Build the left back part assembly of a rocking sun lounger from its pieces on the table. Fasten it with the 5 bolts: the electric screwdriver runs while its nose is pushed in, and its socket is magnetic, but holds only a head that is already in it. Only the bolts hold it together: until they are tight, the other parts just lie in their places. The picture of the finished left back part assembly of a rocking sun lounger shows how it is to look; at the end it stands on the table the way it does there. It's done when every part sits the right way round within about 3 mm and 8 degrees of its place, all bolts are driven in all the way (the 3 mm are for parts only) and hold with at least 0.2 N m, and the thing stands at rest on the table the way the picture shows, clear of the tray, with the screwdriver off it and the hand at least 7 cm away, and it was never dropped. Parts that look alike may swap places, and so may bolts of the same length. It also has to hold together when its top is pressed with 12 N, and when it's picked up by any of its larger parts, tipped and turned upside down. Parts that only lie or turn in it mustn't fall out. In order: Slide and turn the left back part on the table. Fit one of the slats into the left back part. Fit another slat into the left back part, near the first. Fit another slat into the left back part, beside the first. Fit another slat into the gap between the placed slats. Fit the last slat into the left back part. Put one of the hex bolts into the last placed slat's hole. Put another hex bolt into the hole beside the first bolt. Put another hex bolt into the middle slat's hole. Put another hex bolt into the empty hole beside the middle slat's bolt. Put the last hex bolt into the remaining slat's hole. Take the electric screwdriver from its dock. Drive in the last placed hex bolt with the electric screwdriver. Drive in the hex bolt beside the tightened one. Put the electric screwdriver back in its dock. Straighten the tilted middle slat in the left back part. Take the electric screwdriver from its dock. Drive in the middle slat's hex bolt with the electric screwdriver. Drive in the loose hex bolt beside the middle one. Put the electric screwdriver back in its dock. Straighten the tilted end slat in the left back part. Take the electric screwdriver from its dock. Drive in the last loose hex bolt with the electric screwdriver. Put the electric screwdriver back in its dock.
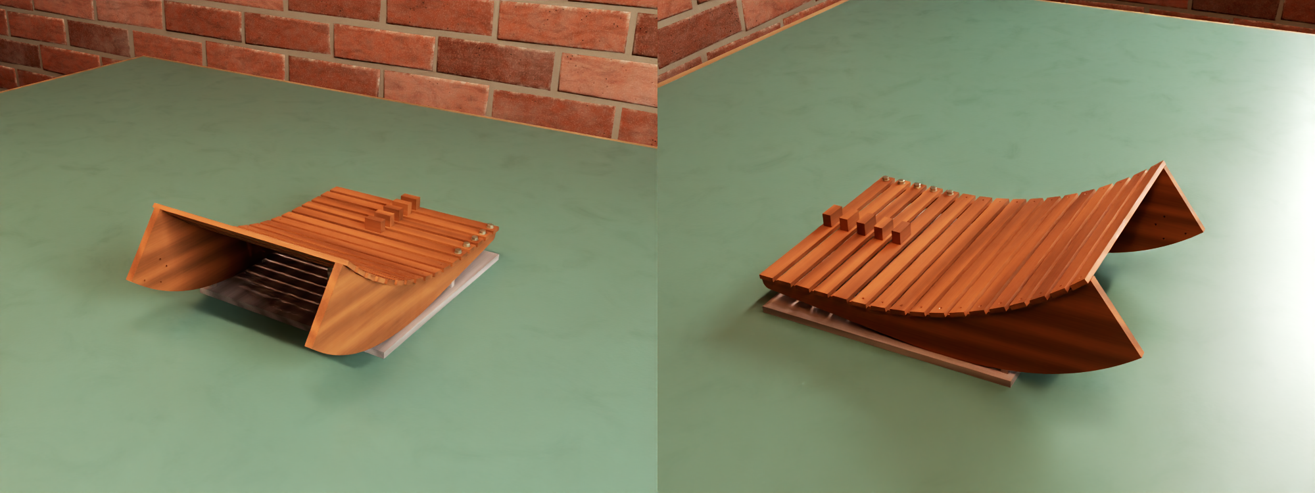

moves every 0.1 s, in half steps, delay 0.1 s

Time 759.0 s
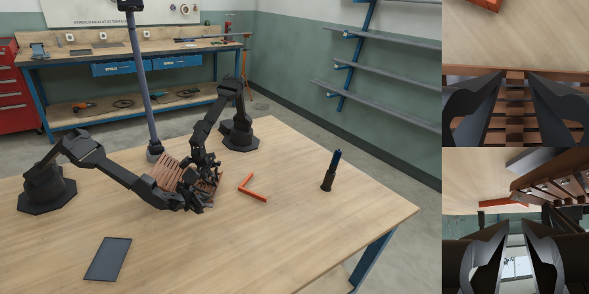C533 R494669426572537559438495579013 L499678450541591490481497402028

hold
L502492496496498502472
hold
hold
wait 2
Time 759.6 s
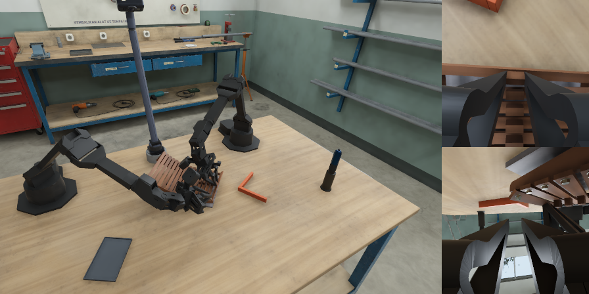C533 R494669426572537559438495579013 L499678450541591489482497402017

hold
hold
hold
hold
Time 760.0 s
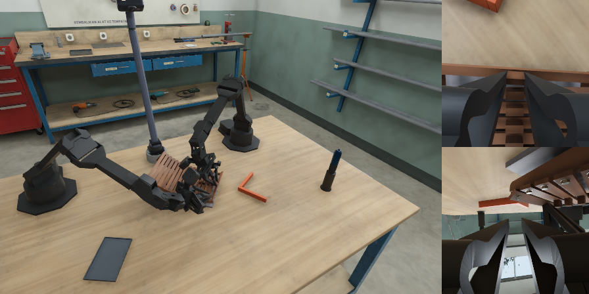C533 R494669426572537559438495579013 L499678450541591489482497402017

hold
hold
hold
L502488496
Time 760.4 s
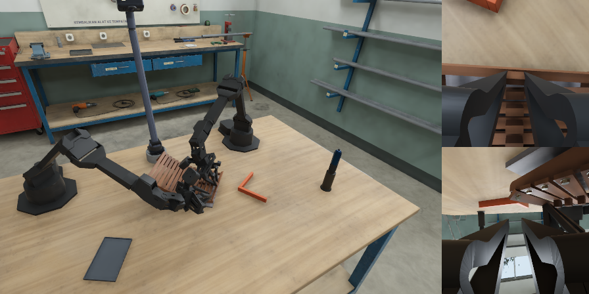C533 R494669426572537559438495579013 L499678450541591489482497402017

L501478492496500504500
L499466488493500509500
L499462490495500514500
L499462492496500518500
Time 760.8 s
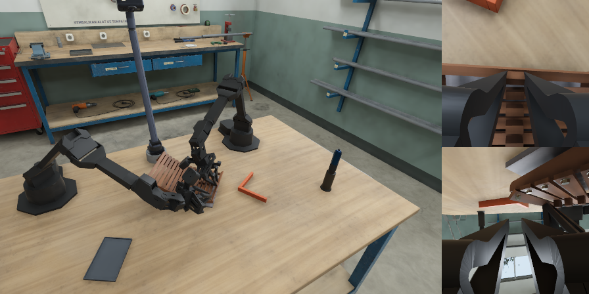C533 R494669426572537559438495579013 L499678450540591490481497402017

L501464494498498522500
L500468496500498526500
L502472496501498530500
L502472496501498532500
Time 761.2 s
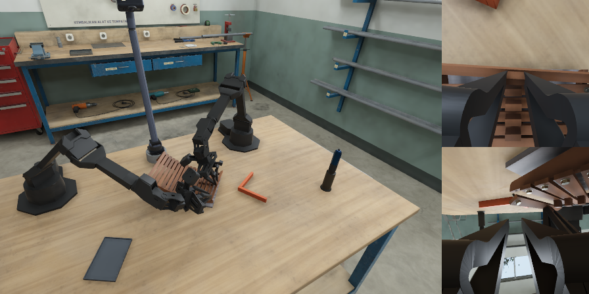C533 R494669426572537559438495579013 L498677450532594491482497402017

L502472496501498532500
L500472496501496532500
L500472496501496532500
L499472494501496532500
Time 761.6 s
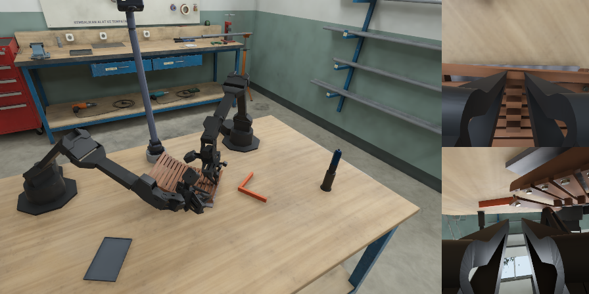C533 R494669426572537559438495579013 L499677450517598495483498401017

L500472496501496530500
L498472496501496530500
L498474496501496530500
L498474496501498532500
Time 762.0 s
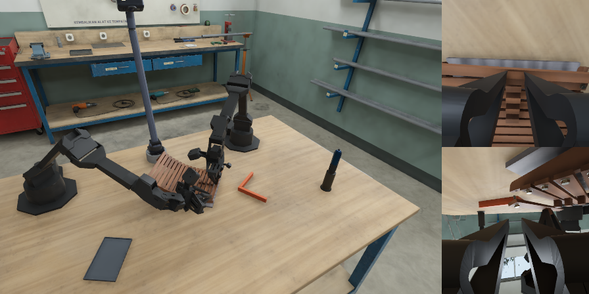C533 R494669426572537559438495579013 L499676450501600500485500401017

L498480498501496532500
L500488498505496531500
L500490498504496524500
L502492496502496518500
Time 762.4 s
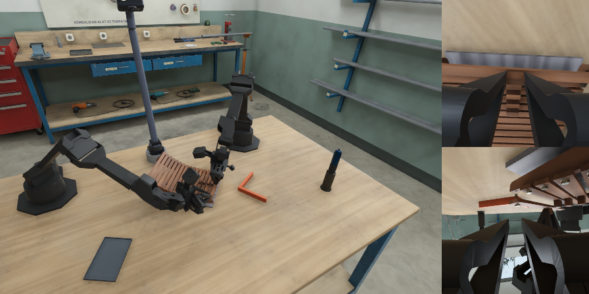C533 R494669426572537559438495579013 L498677450485599504486502401017

L502496498
hold
hold
hold
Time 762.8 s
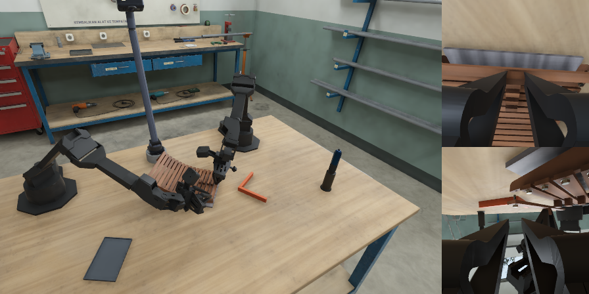C533 R494669426572537559438495579013 L499677450479598505487502401017

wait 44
L498492496498502502500
L494492498
L492492499
L492494499496502502500
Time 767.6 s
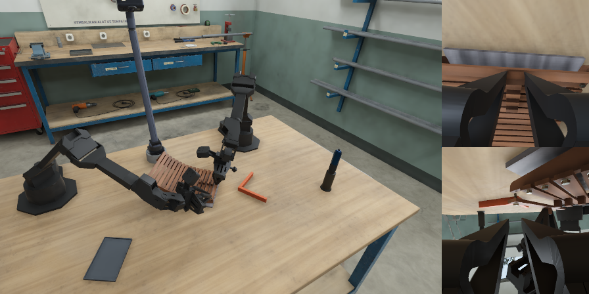C533 R494669426572537559438495579013 L499677451479598505487503401017

L492496499
L492498499
L492498499498502502500
L492498499
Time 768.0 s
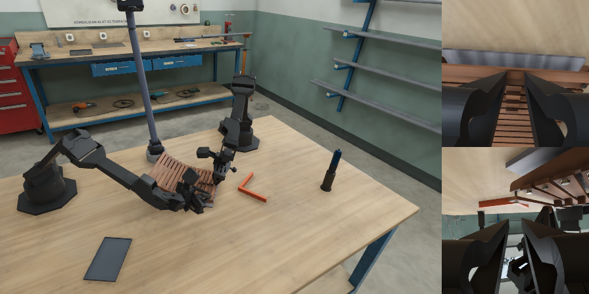C533 R494669426572537559438495579013 L498678451479598505487502401017

hold
L494498499
L494500499
L494500499
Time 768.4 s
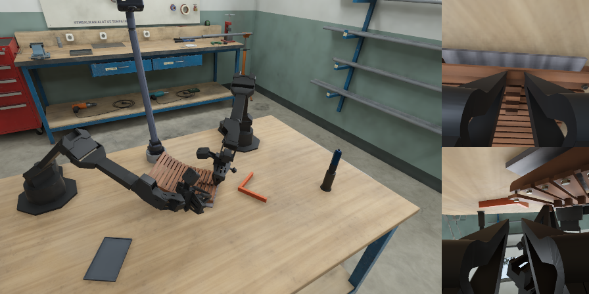C533 R494669426572537559438495579013 L498678451479598505487502401017

L494500499
L494498498
L494498498
hold
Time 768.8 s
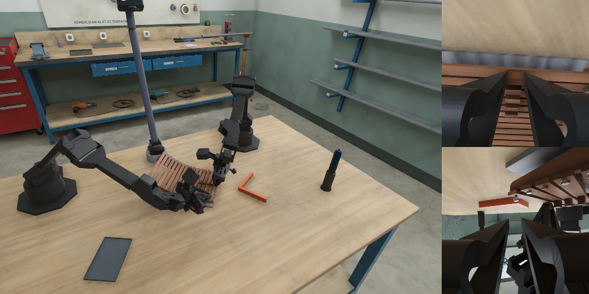C533 R494669426572537559438495579013 L498679451479598505487502401017

hold
hold
hold
hold
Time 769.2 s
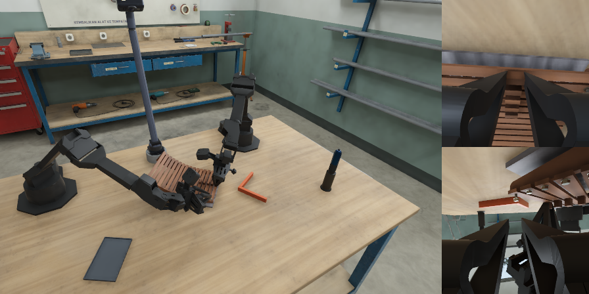C533 R494669426572537559438495579013 L498680451479598505487502401017

hold
hold
hold
hold
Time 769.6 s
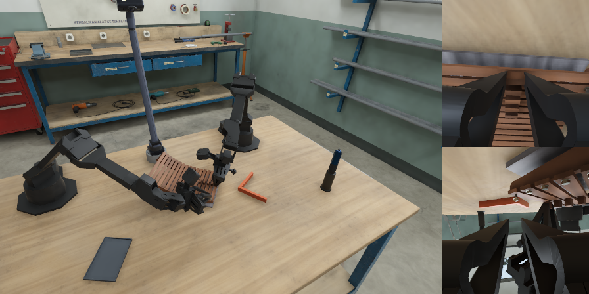C533 R494669426572537559438495579013 L498680451479598505487502401017

hold
hold
hold
hold
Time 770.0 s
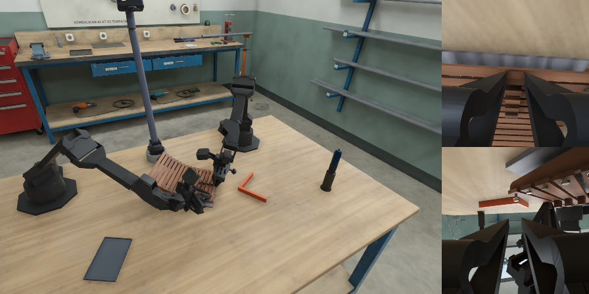C533 R494669426572537559438495579013 L498680451479598505487502401017

hold
hold
hold
hold
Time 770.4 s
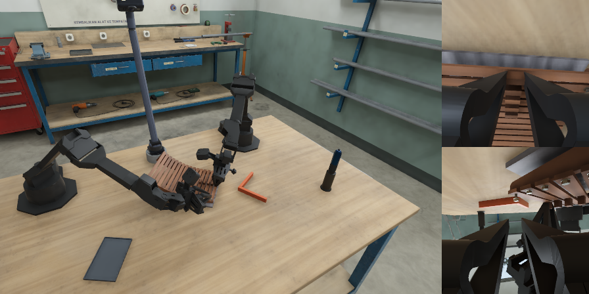C533 R494669426572537559438495579013 L498680451479598505487502401017

hold
hold
hold
hold
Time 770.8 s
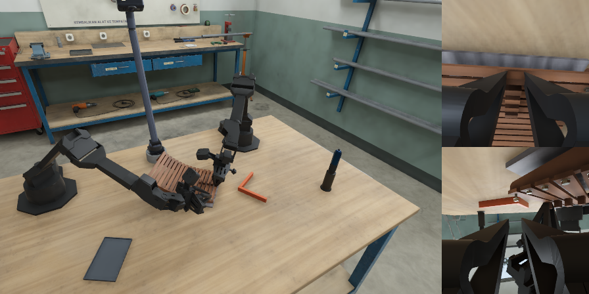C533 R494669426572537559438495579013 L498680451479598505487502401017

hold
hold
hold
hold
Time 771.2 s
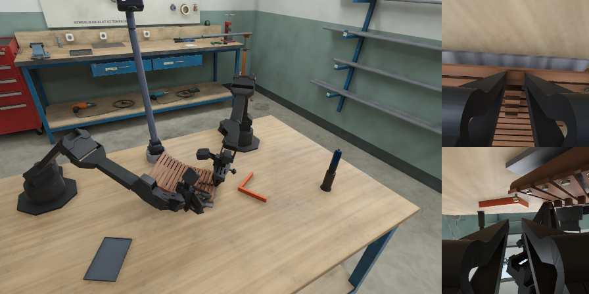C533 R494669426572537559438495579013 L498680451479598505487502401017

hold
hold
hold
hold
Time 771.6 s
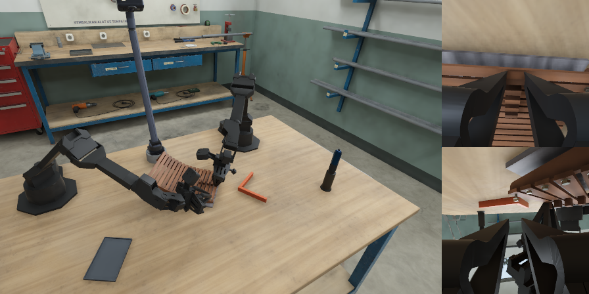C533 R494669426572537559438495579013 L498680451479598505487502401017

hold
hold
hold
hold
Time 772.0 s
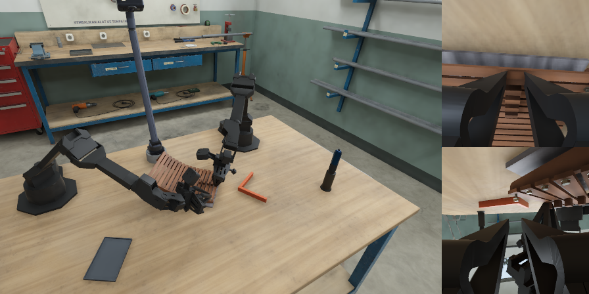C533 R494669426572537559438495579013 L498680451479598505487502401017

hold
hold
hold
hold
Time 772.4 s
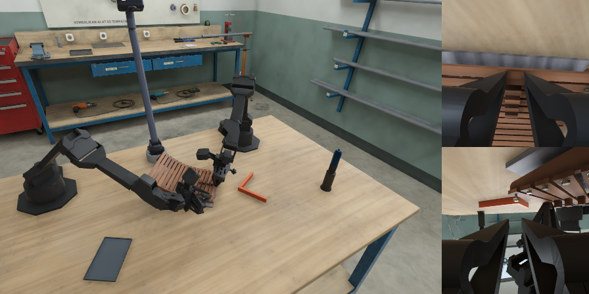C533 R494669426572537559438495579013 L498680451479598505487502401017

hold
hold
hold
hold
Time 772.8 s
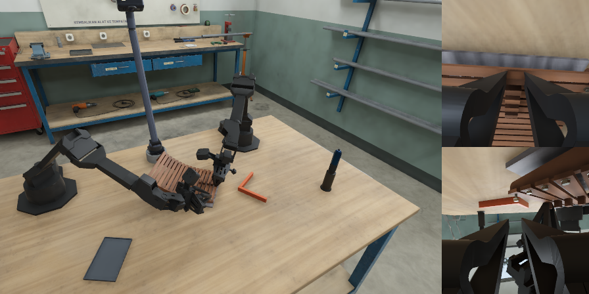C533 R494669426572537559438495579013 L498680451479598505487502401017

hold
hold
hold
hold
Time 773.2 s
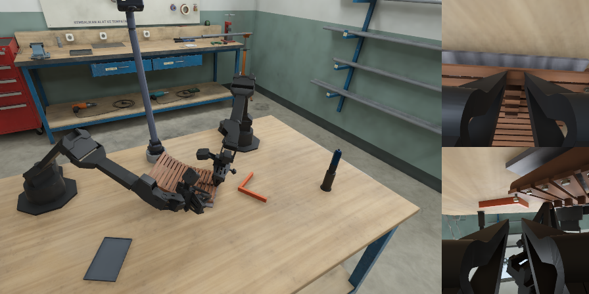C533 R494669426572537559438495579013 L498680451479598505487502401017

hold
hold
hold
hold
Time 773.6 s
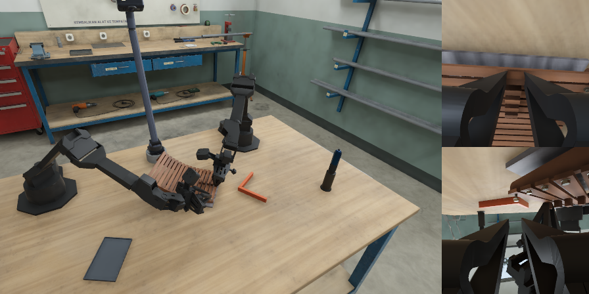C533 R494669426572537559438495579013 L498680451479598505487502401017

hold
hold
hold
L496490498
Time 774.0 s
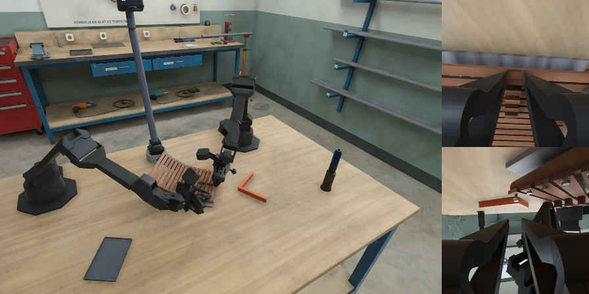C533 R494669426572537559438495579013 L498680451479598505487502401017

L496482498494502501500
L498476496
L500476496
L502474496494500501500
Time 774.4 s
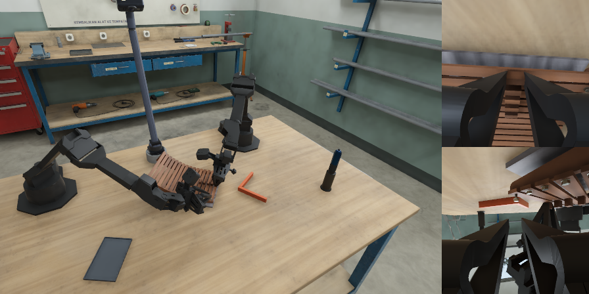C533 R494669426572537559438495579013 L498680451479598505487502401017

hold
L504474496
hold
hold
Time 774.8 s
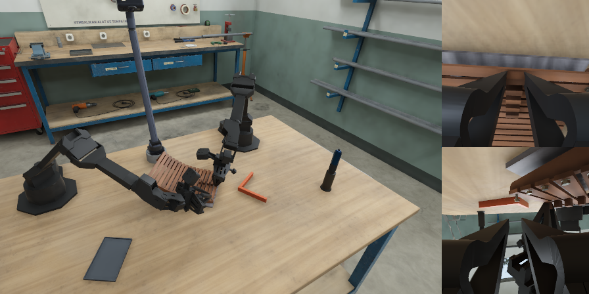C533 R494669426572537559438495579013 L498680451479598505487502401017

hold
hold
hold
hold
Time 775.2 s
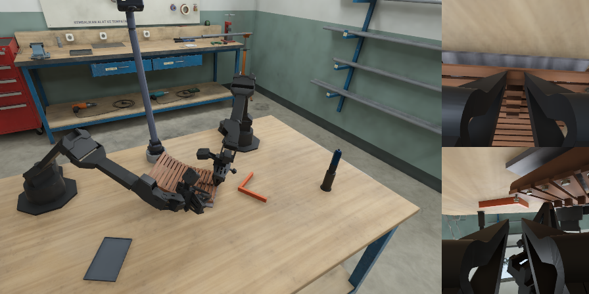C533 R494669426572537559438495579013 L498680451479598505487502401017

hold
hold
hold
hold
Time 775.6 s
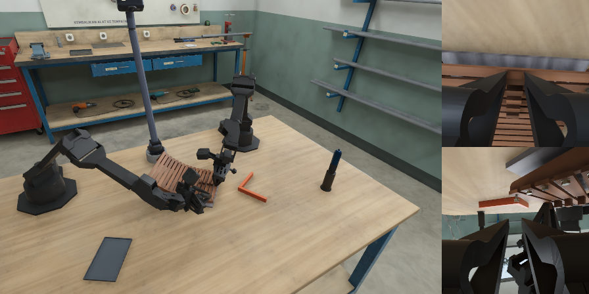C533 R494669426572537559438495579013 L498680451479598505487502401017

hold
hold
hold
hold
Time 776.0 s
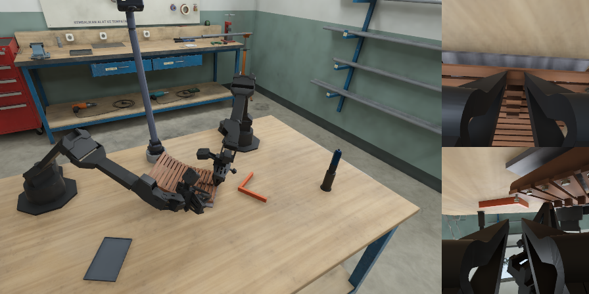C533 R494669426572537559438495579013 L498680451479598505487502401017

hold
hold
hold
hold
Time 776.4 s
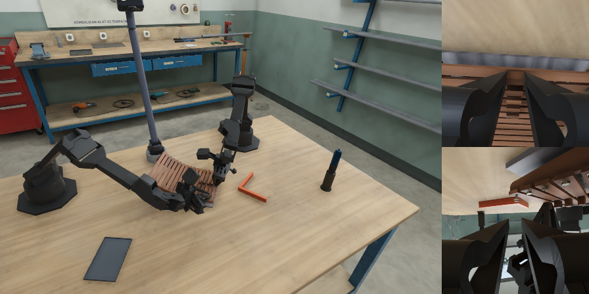C533 R494669426572537559438495579013 L498680451479598505487502401017

hold
hold
hold
hold
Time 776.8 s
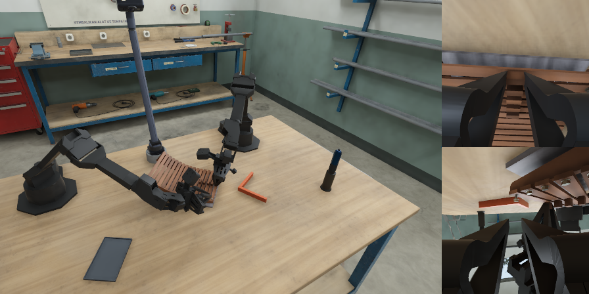C533 R494669426572537559438495579013 L498680451479598505487502401017

hold
hold
hold
hold
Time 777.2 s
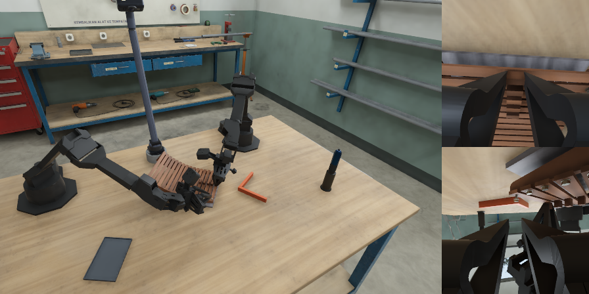C533 R494669426572537559438495579013 L498680451479598505487502401017

hold
hold
hold
hold
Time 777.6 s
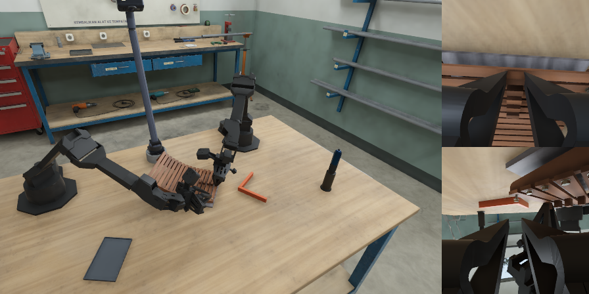C533 R494669426572537559438495579013 L498680451479598505487502401017

hold
hold
hold
hold
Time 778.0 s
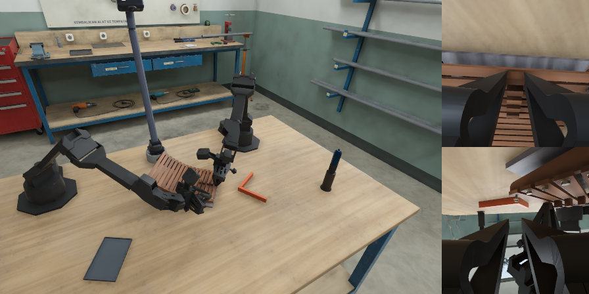C533 R494669426572537559438495579013 L498680451479598505487502401017

hold
hold
hold
hold
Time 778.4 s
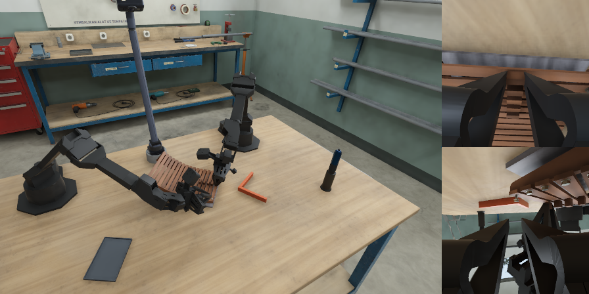C533 R494669426572537559438495579013 L498680451479598505487502401017

hold
hold
hold
hold
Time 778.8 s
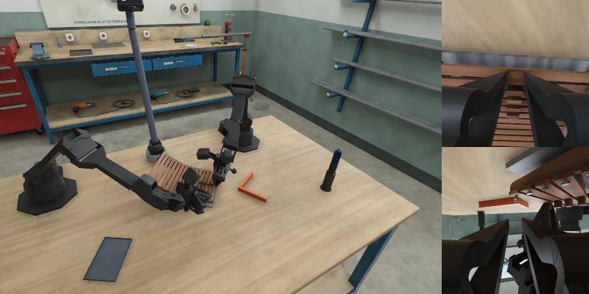C533 R494669426572537559438495579013 L498680451479598505487502401017

hold
hold
hold
hold
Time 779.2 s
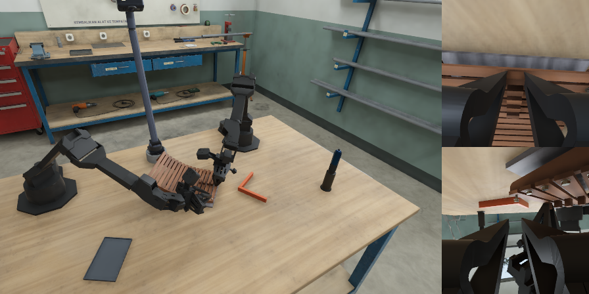C533 R494669426572537559438495579013 L498680451479598505487502401017

hold
hold
hold
hold
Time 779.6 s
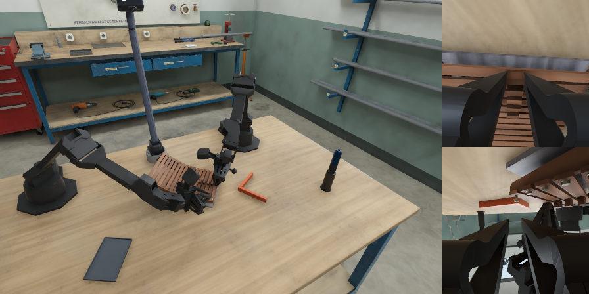C533 R494669426572537559438495579013 L498680451479598505487502401017

hold
hold
hold
hold
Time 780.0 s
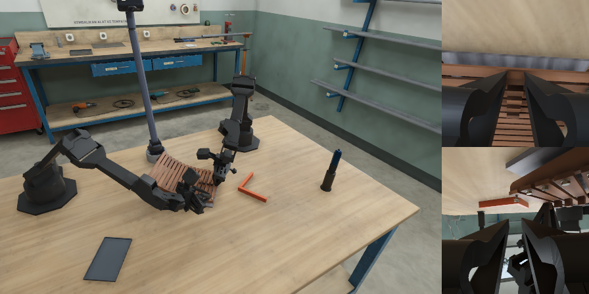C533 R494669426572537559438495579013 L498680451479598505487502401017

L501476492
hold
L503476490
L503478490
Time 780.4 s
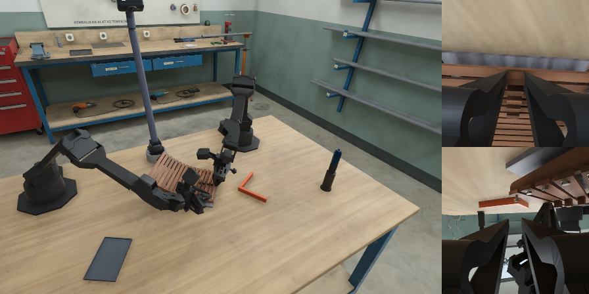C533 R494669426572537559438495579013 L499680451479598505487502401017

hold
hold
hold
hold
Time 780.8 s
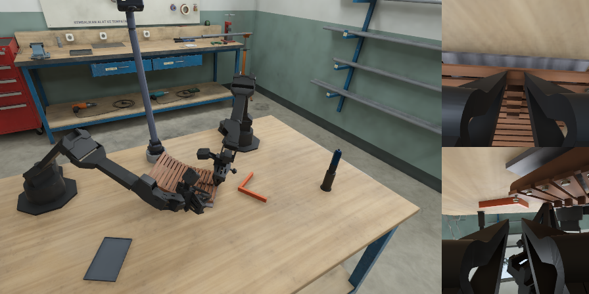C533 R494669426572537559438495579013 L499680451479598505487502401017

hold
hold
hold
hold
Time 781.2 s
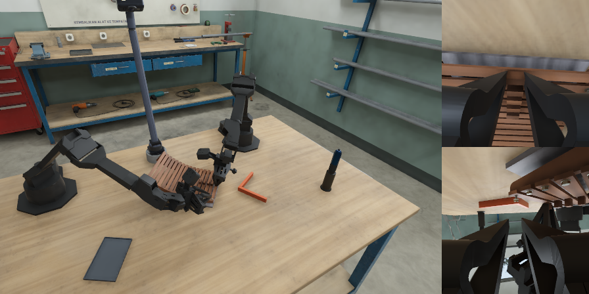C533 R494669426572537559438495579013 L499680451479598505487502401017

hold
hold
hold
hold
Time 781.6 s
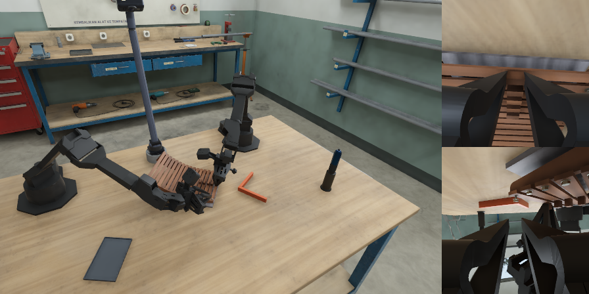C533 R494669426572537559438495579013 L499680451479598505487502401017

hold
hold
hold
hold
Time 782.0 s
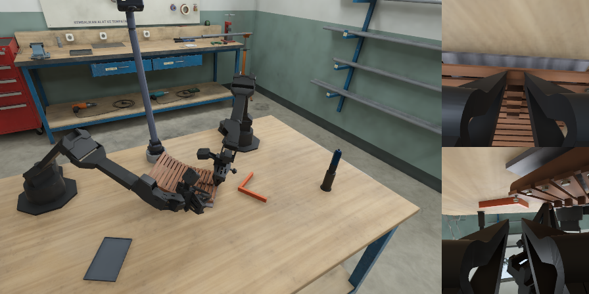C533 R494669426572537559438495579013 L499680451479598505487502401017

hold
hold
hold
hold
